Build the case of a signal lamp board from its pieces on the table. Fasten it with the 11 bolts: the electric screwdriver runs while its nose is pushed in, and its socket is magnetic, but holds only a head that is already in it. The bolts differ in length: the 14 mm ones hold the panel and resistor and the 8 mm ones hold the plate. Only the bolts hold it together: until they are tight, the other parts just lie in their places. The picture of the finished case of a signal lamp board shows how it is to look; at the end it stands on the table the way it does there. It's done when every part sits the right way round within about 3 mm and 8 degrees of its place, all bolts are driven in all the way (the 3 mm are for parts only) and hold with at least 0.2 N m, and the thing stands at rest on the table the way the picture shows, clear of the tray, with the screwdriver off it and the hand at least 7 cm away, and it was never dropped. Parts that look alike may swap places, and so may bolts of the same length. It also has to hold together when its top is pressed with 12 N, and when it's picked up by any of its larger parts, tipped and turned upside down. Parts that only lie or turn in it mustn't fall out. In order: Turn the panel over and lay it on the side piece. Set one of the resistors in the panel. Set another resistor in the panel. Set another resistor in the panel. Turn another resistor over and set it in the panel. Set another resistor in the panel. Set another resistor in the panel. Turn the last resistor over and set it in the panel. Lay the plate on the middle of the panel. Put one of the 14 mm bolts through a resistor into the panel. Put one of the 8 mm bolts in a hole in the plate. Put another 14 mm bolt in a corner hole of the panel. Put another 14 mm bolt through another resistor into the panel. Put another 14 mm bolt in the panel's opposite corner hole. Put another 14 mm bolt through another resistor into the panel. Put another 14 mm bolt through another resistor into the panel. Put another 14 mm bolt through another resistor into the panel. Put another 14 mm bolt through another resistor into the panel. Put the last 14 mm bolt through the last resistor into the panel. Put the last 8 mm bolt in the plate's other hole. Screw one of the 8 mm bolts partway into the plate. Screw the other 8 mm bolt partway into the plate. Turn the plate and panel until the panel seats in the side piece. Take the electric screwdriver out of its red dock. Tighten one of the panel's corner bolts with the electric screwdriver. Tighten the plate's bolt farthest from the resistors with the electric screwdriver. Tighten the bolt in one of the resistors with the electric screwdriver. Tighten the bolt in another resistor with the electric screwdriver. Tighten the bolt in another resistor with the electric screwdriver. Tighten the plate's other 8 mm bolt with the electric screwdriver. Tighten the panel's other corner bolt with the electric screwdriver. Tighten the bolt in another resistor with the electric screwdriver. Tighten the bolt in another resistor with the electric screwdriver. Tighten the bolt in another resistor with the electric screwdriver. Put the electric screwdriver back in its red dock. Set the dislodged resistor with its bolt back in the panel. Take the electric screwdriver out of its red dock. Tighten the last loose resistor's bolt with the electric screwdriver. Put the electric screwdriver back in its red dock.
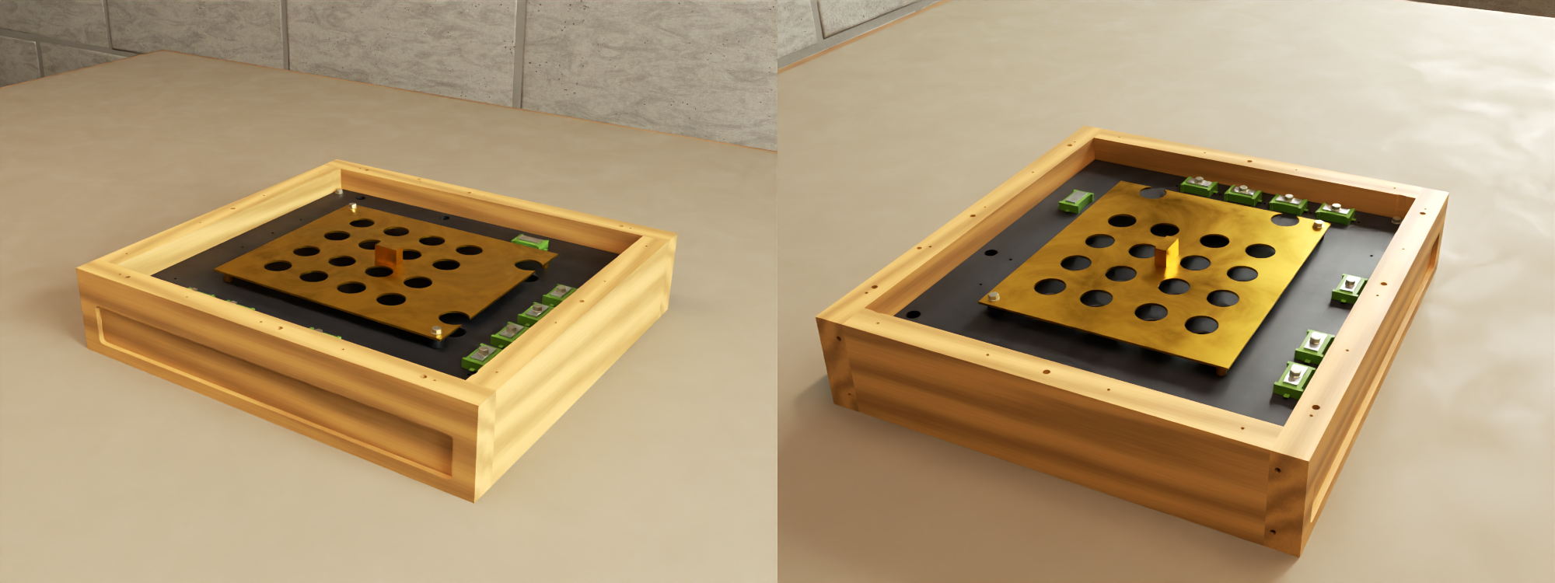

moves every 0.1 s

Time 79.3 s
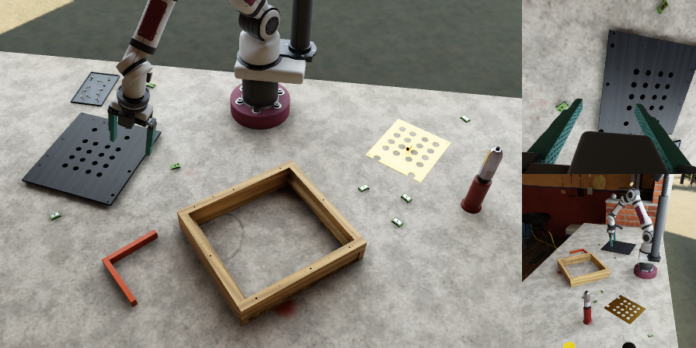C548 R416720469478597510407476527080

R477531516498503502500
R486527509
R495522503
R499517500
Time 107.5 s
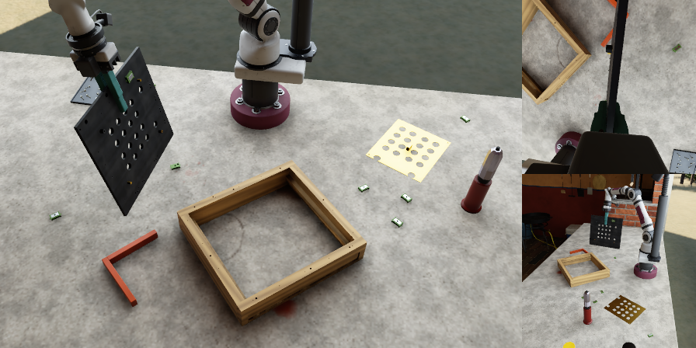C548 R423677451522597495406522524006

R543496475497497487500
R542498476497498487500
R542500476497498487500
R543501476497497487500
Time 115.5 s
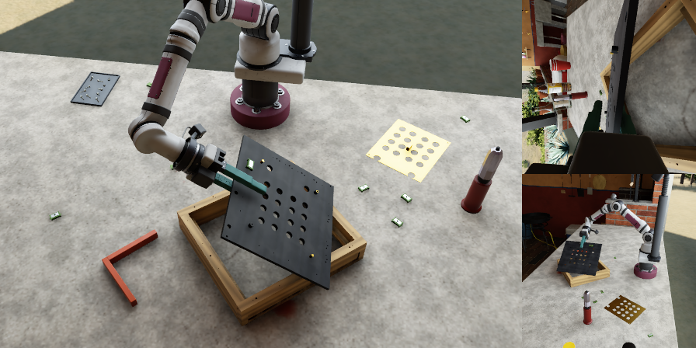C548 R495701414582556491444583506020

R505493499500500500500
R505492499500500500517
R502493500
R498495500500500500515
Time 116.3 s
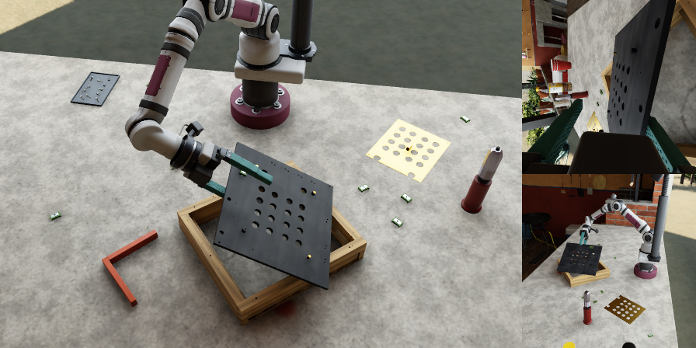C548 R493700414583556491445583506080

R489519502
R488524502
R488526502
R489527500
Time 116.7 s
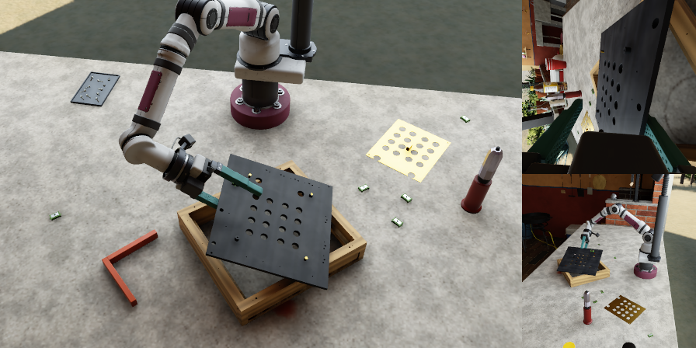C548 R488710415583556491445583506080

R491527500
R493526500
R495523500500500502500
R496520499500500503500
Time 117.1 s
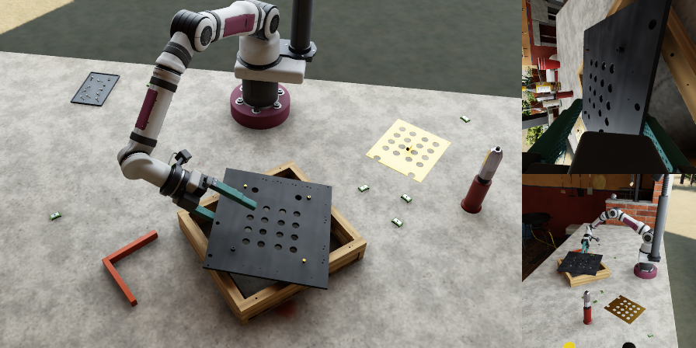C548 R485721415582557491444582506080

R497516499500501503500
R499513501501501503500
R500511501501500503500
R500508500
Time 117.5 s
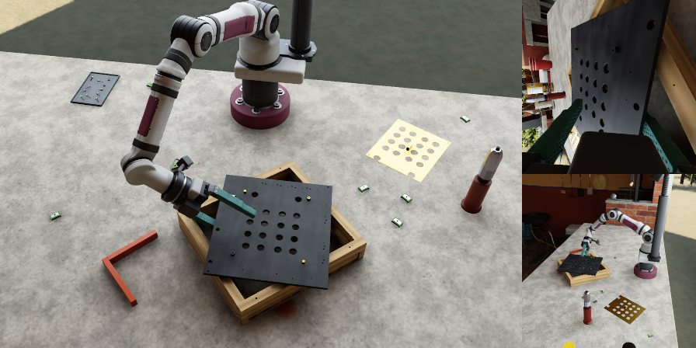C548 R485727415580560492441580507080

R500506499
R500504500
R500503500
hold
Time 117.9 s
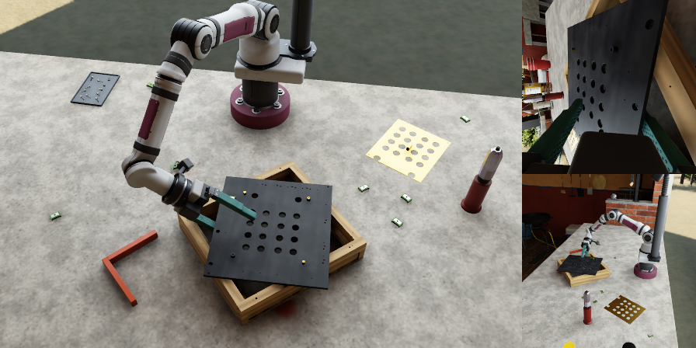C548 R485728415580560492441580507080

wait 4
R499499500
R494496501
R489492501
R485488502
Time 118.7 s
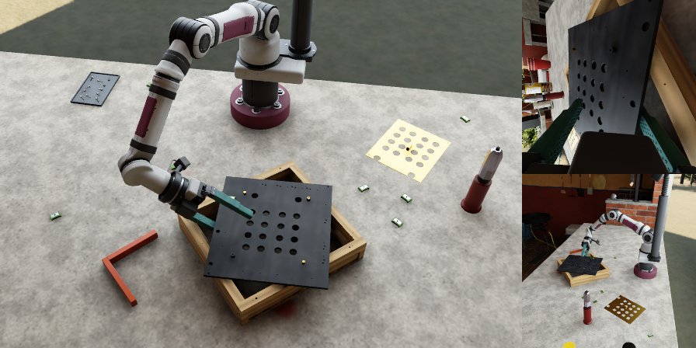C548 R483727415580560491441580507080

R482486502
R480485502
R480484502
R486486502
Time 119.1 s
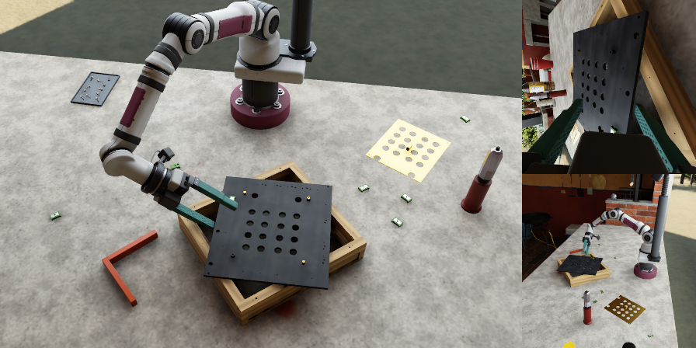C548 R474720416580560491441580507080

R492486501
R493481501
R492477502500500500500
R493480502
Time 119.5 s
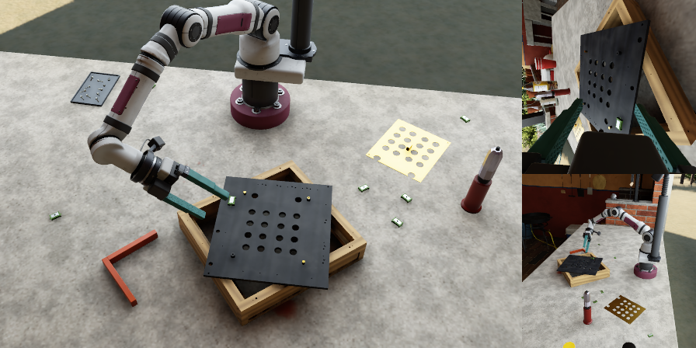C548 R470712417579560491440580507080

R495486500
R498493500
hold
hold
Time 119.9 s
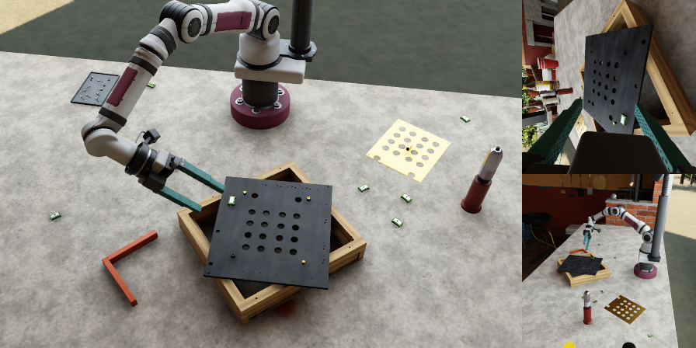C548 R469709417580560491440580507080

hold
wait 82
R501501501501500502493
R503503504504499509500
R505504508508499517481
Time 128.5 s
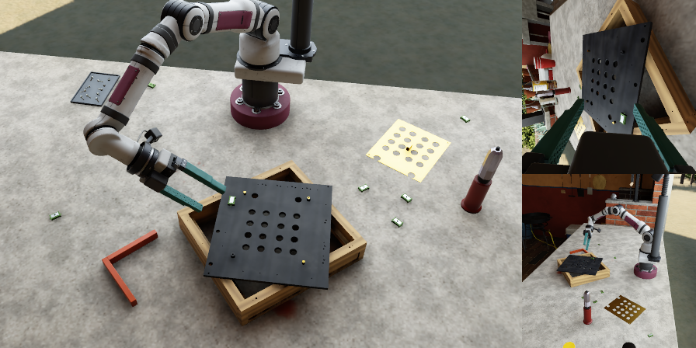C548 R470709417576564493436577508073

R507507512510499524500
R508508514510498529487
R509507515508498530500
R508506515505499529488
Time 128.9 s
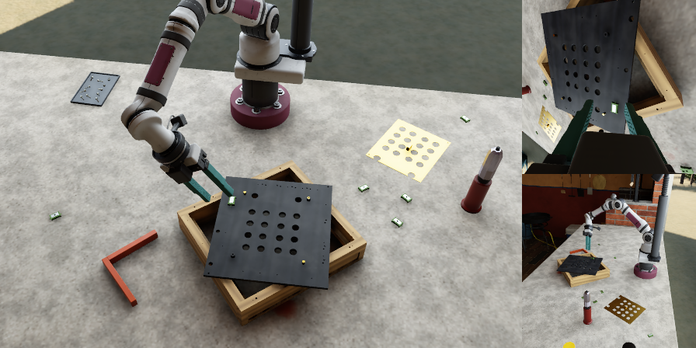C548 R473713423546589504412545515048

R508506514502499528500
R509506513499498526491
R509507510497498521500
R507509508496498515497
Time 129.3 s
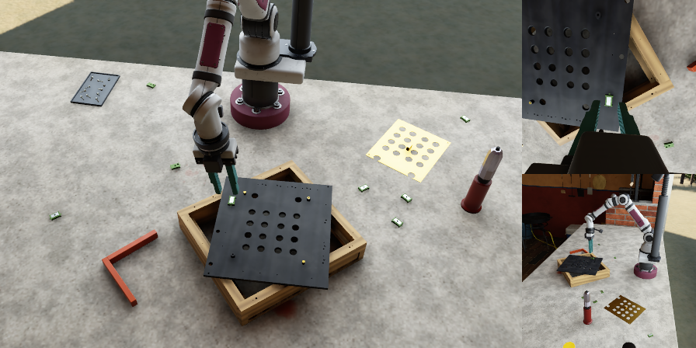C548 R477716429510599504401510514027

R505512504497498509500
R503515502499499504500
R501514502499500502500
R500511502
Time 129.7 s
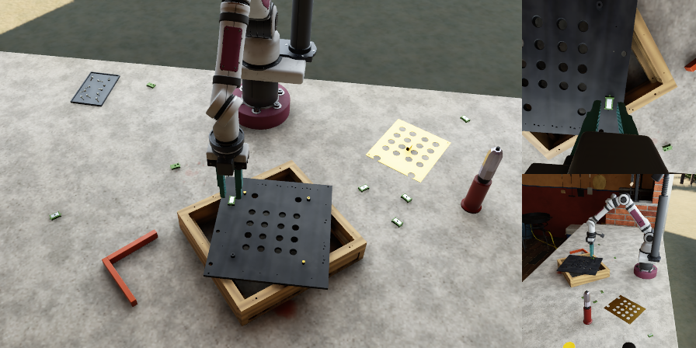C548 R478722431501600500401501512024

R500506501
hold
hold
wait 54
R500501500
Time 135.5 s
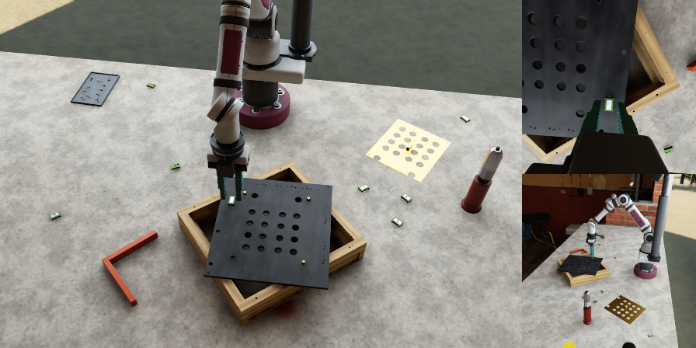C548 R478723431501600500401501512024

R500503500
R500504501
R500505502501499500503
R500505502
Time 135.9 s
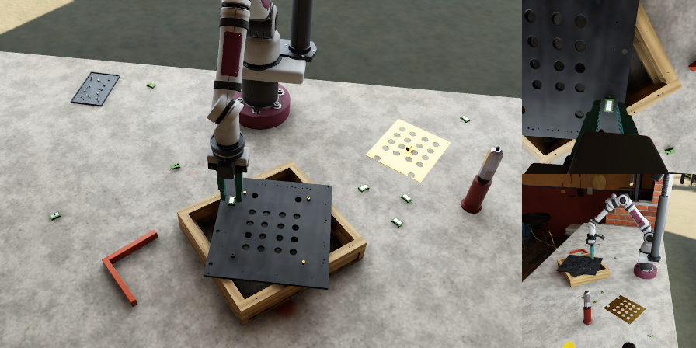C548 R478725431501600501401501512024

R500504501
R500504501
R500504501500500499503
R500504501500500499503
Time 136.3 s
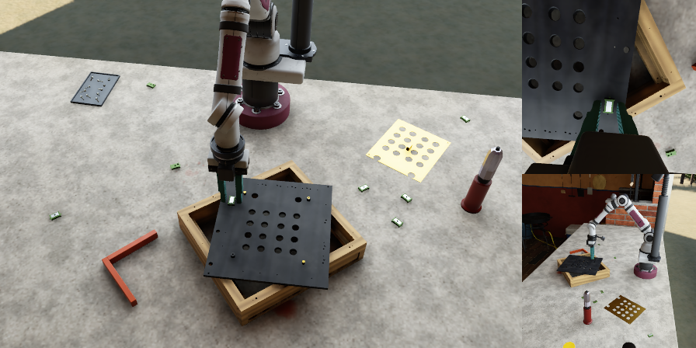C548 R478726432501600501401501511027

R500503501500500500496
R500503500
R500503499
R500503499
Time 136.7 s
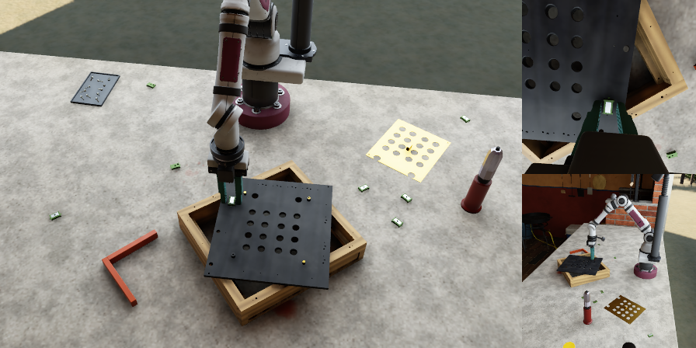C548 R478727432501600501401501511023

R500500500
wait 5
R500500500500500500477
hold
hold
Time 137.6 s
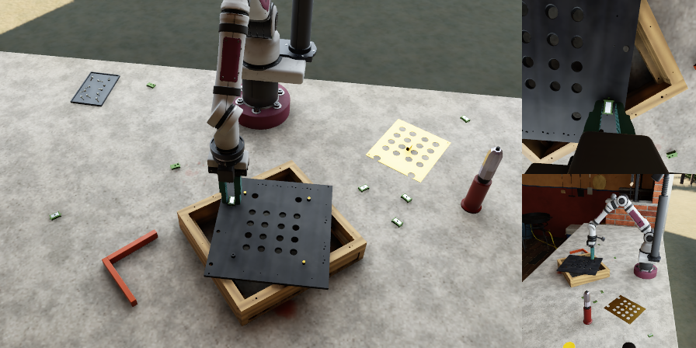C548 R478727432501600501401501511015

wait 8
R500500500
R500498500
R500497501
R500498502
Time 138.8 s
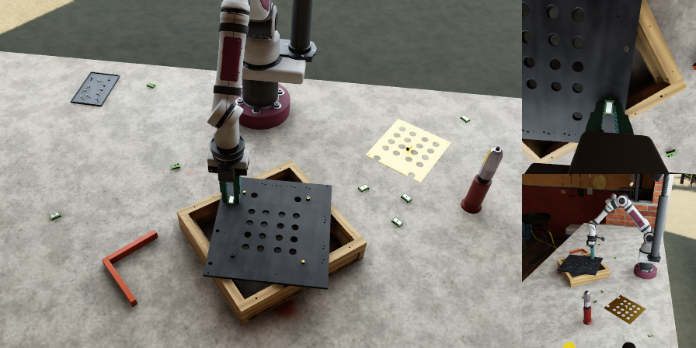C548 R478727432501600501401501511015

R499499503
R499499504
R498499505
R498500507
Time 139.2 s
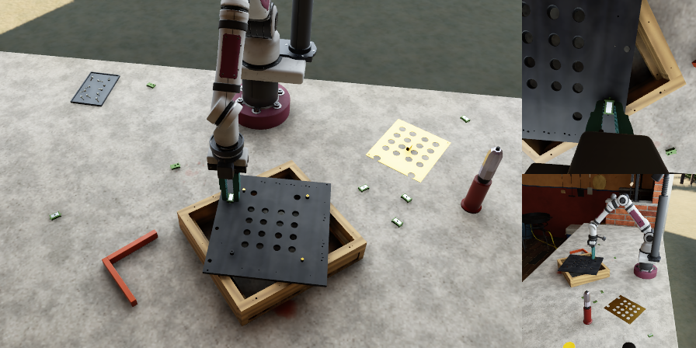C548 R477727434501600501401501511015

R498500508
R498499507
R498499506
R499500504
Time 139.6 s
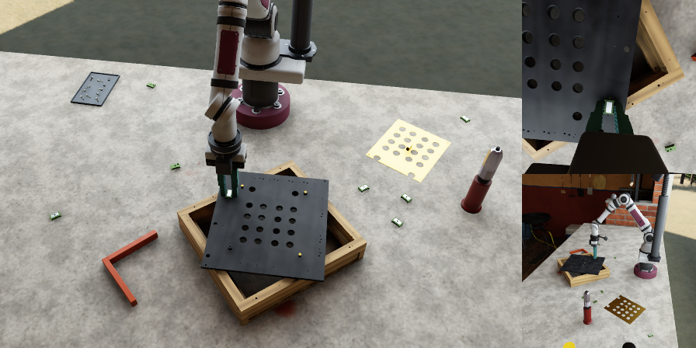C548 R477727436501600501401501511015

hold
R500501501
hold
R500501500
